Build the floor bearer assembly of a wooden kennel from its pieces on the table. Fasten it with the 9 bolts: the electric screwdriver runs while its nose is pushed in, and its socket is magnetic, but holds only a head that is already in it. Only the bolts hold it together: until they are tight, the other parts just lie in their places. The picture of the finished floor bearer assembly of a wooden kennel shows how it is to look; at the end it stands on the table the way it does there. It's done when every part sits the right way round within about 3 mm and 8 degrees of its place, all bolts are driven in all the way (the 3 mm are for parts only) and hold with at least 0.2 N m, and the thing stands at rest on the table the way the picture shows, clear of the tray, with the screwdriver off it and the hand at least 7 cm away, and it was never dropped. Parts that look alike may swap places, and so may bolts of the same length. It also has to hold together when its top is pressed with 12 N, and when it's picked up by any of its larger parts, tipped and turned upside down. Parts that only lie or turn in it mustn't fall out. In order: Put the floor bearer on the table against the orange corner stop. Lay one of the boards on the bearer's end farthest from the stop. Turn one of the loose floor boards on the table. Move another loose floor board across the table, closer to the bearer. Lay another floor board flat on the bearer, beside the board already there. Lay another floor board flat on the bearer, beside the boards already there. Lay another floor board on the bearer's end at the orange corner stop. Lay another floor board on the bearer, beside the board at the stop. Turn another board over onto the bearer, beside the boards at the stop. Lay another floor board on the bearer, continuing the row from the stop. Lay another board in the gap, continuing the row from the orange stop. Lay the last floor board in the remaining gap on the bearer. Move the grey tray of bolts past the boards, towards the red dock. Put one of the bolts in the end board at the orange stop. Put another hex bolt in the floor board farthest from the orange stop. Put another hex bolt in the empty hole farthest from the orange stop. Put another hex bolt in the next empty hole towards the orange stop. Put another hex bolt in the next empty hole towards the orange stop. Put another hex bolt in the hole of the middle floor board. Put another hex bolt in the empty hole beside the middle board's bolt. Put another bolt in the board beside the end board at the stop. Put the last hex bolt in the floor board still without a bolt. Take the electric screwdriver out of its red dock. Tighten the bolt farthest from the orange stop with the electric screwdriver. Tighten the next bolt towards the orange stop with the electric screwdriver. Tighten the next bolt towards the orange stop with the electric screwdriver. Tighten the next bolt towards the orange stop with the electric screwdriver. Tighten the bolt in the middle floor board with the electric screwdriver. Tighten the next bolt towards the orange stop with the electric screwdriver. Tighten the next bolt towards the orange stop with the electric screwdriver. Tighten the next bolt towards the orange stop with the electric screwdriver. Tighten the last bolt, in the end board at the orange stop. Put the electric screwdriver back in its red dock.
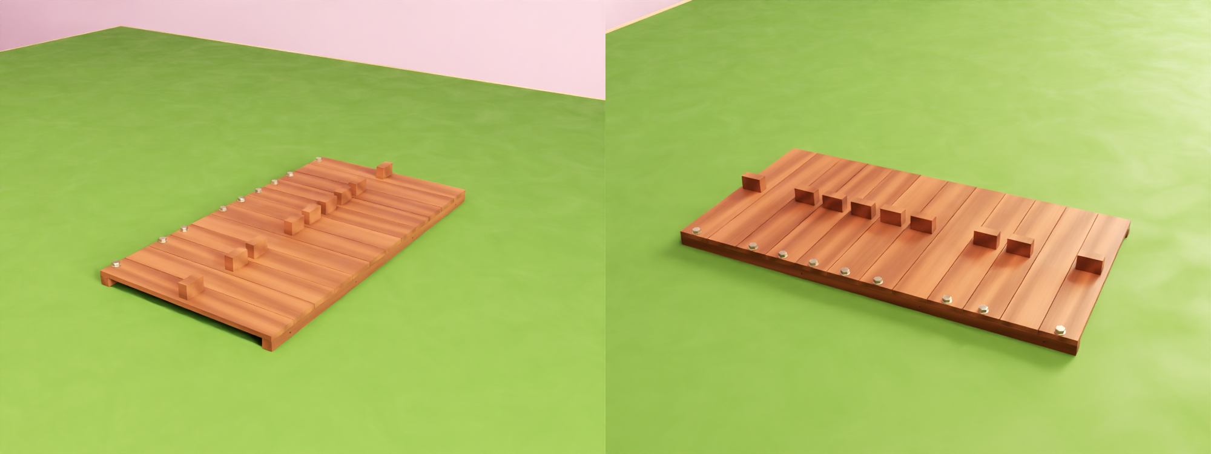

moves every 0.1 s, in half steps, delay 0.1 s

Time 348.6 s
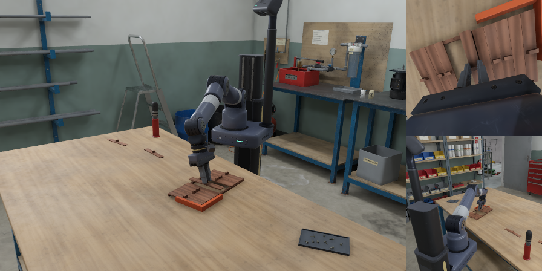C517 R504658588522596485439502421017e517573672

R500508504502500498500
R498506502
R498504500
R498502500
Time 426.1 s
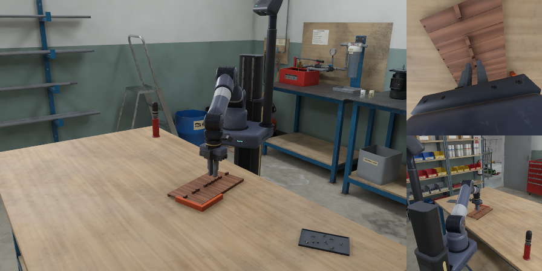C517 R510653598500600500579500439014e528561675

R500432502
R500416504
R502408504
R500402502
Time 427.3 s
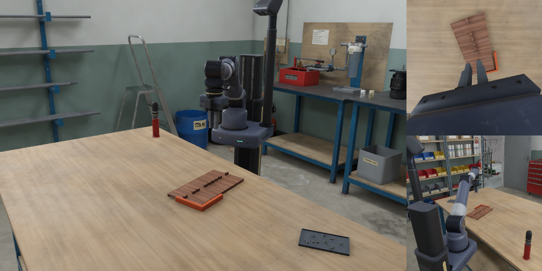C517 R510601598500600500579500439014e529551681

hold
hold
R500498502
hold
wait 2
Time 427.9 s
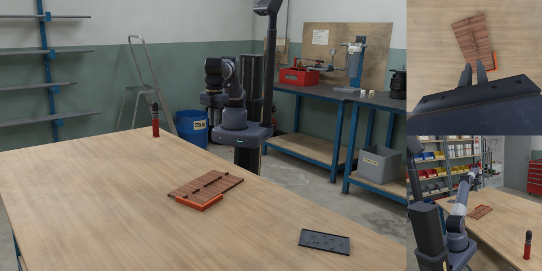C517 R511600598500600500579500439014e529551680

hold
R498500504
R498506504e500510498
R500516502e500522498
R500528502e500532498
R500536502e500540498
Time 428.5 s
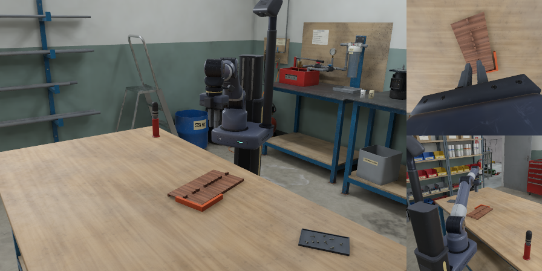C517 R510603598500600500579500439014e529555680

R500544504e500548498
R500552504e500556498
R498556502e500564500
R498564502e500574500
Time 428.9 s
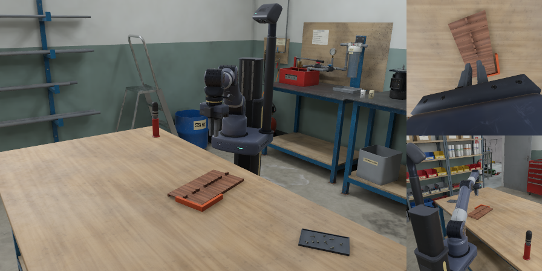C517 R511614598500600500579500439014e529566680

R500568504e500582502
R500570506e502590506
R500568506e503596508
R500568506e503604510
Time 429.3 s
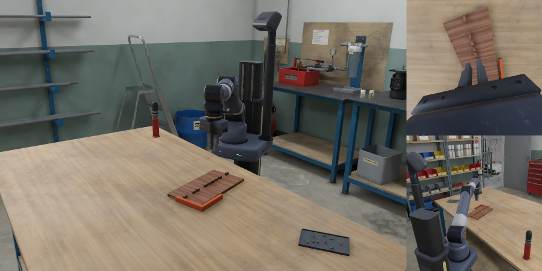C517 R510630597501600502579501439014e529578679

R501564508e503610512
R501560510e503612516
R501554510e503612518
R501546510e505608518
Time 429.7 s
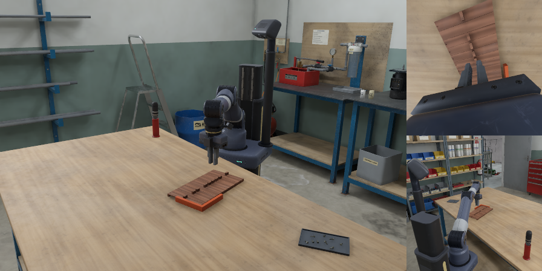C517 R510644597501600504579501439014e529589678

R501538510e505602520
R503528510e505592520
R503518508e505580518
R501506508e503564516
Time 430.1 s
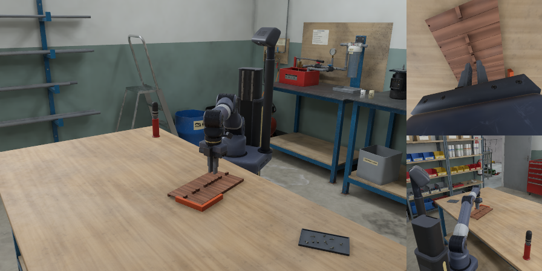C517 R510652597501600503579501439014e529598678

Re503550514
Re503536510
hold
hold
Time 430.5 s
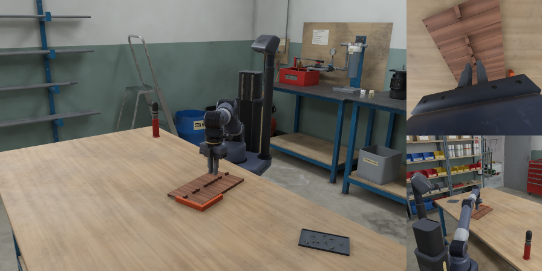C517 R510653598500600500579500439014e529604680

hold
hold
hold
B501502500
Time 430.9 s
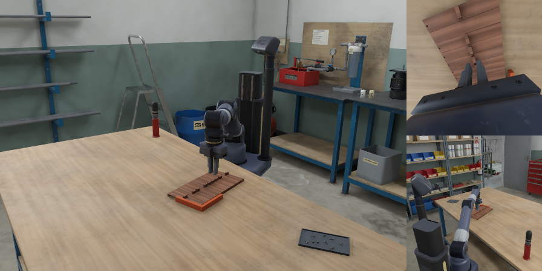C517 R510653598500600500579500439014e529603680

B504507500
B507515500
B511522500
B515529500
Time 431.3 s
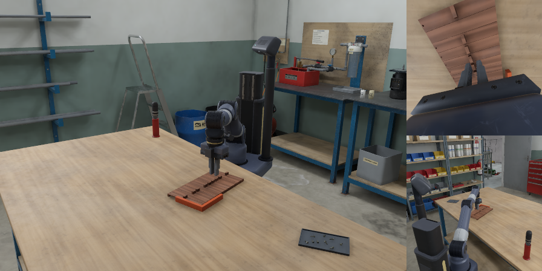C517 R513653594500600500579500439014e533603675

B518535500
B520541500
B523546501
B526551501
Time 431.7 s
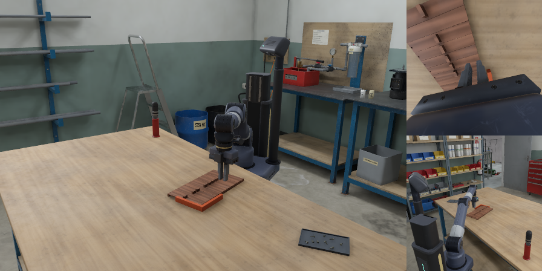C517 R523653579500600500579500439014e544604658

B529556500
B529558500
B530560500
B531562500
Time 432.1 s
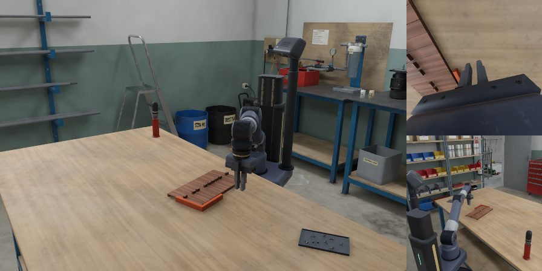C517 R539653556500600500580500439014e560604635

B532564501
B531562501
B531560500
B529558500
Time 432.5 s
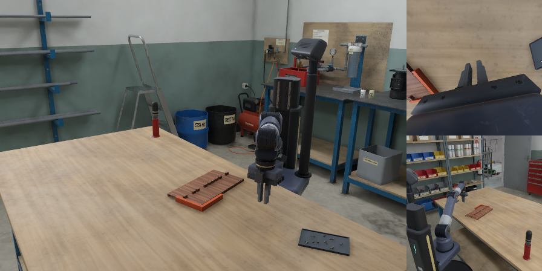C517 R557653530500600500580500440014e578603609

B528556500
B526552501
B524547501
B522543500
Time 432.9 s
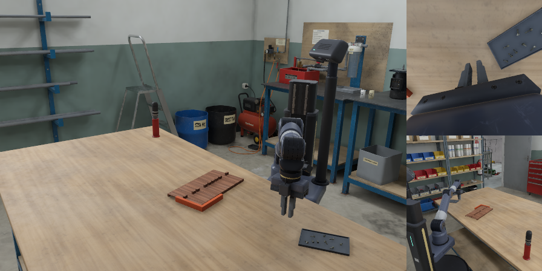C517 R573653508500600500580500440014e593603588

B519537500
B515530500
B512523500
B508516500
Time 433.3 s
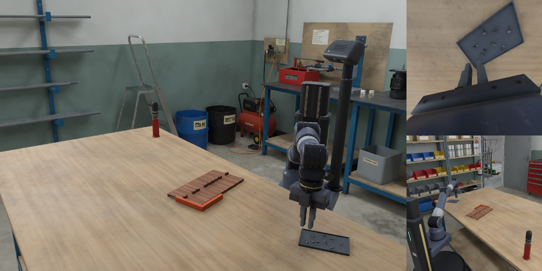C517 R582653494500600500580500440014e601603575

B504509500
hold
hold
hold
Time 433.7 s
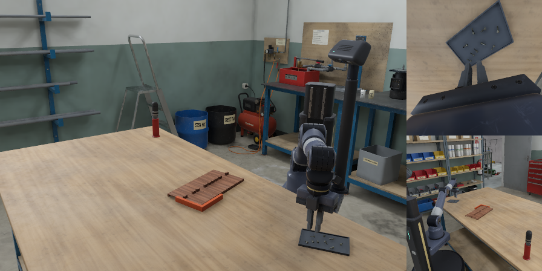C517 R584653491500600500580500440014e603603573

hold
hold
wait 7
R500498502500502500500
R500498502500514500500
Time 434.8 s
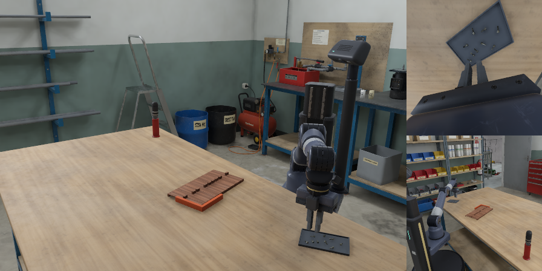C517 R584653491500600500580500439014e603604573

R502496504500530500540
R504496504500546500540
R504496502498556500540
R504498502498562500540
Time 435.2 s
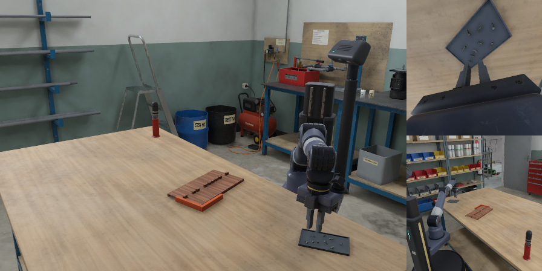C517 R585652491500600500560500420029e603603573

R504498506500566498540
R504498506500568498540
R504498504500568500540
R504498502500568500540
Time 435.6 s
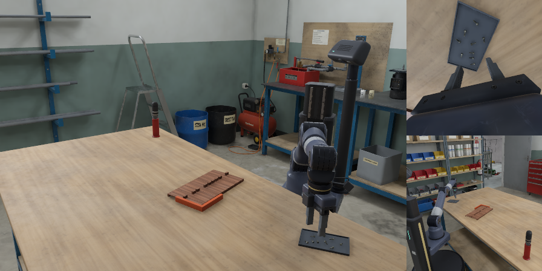C517 R586652491500600500515500401065e604602574

R504498502500568500540
R504498504500568500532
R506498506500568500500
R504498504500568500500
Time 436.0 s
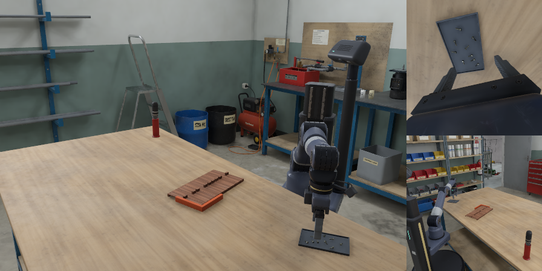C517 R587652492500600500463500407101e604601574

R504498504498568500500
R502498504498566498500
R502498502500568498500
R502498502500568500500
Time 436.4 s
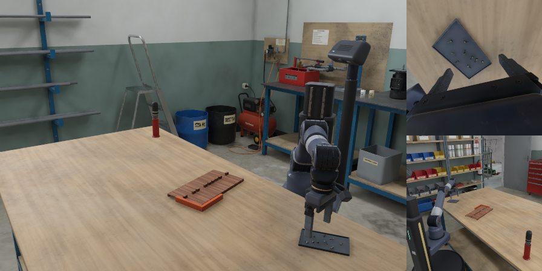C517 R588652492500600499422500438110e605601575

R506498504500568500500
R506496504500566500500
R504500504500568500500
R502500504500568500500
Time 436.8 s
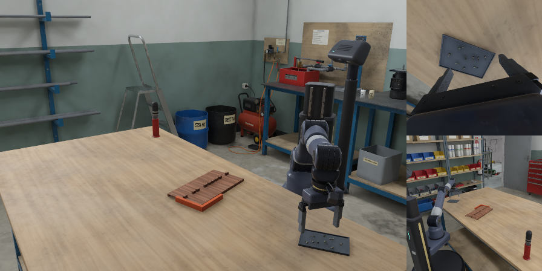C517 R589652492500600500401500485110e605600575

R502498504498568500500
R502498504498566500500
R504498506500566498500
R504500504500568498500
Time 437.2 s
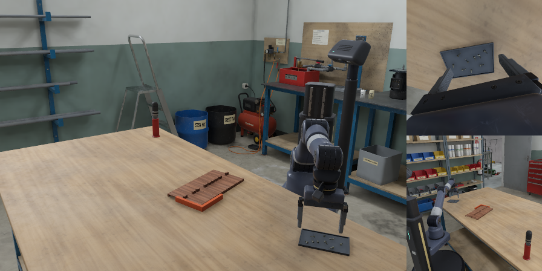C517 R590652493499600500407499536110e606599576

R504498502500568500500
R504498504500568500500
R502500504500566500500
R502500502500568500500
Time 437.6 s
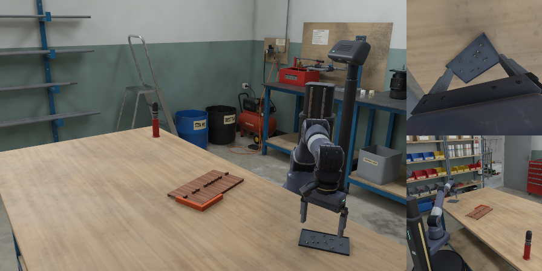C517 R591653493500600500437499577110e606599576

R502500502500568500500
R504498504498566500500
R506498504498568500500
R506498504500568500500
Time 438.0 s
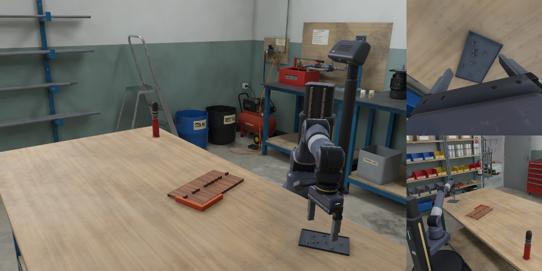C517 R592653493499600500483500599110e607599576

R504502502500566500500
R502502504500556500500
R504506504500546500500
R504514504500528500500
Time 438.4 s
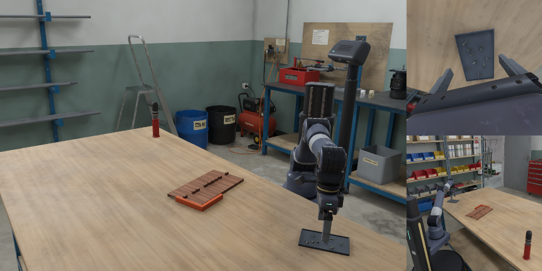C517 R593654493500600501529499596110e607599576

R504520504
R502514504
hold
R500498502
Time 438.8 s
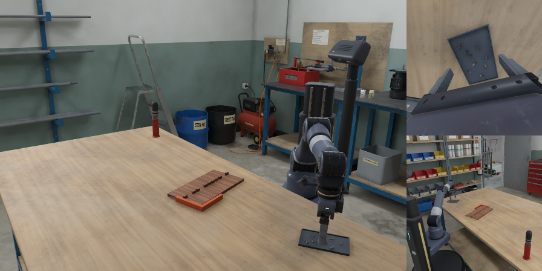C517 R594657493500600501537499593110e607598576

hold
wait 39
R502508504
R504518506498498498500
R504520506
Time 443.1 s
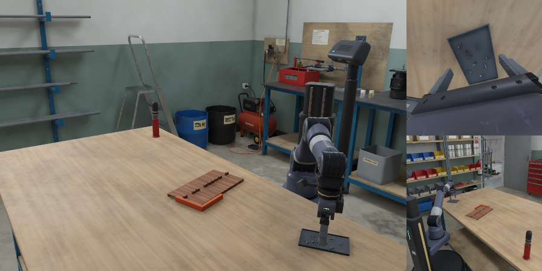C517 R594659493500600501537499593110e608598577

R502516504
R502514504
R502512504
R502508502
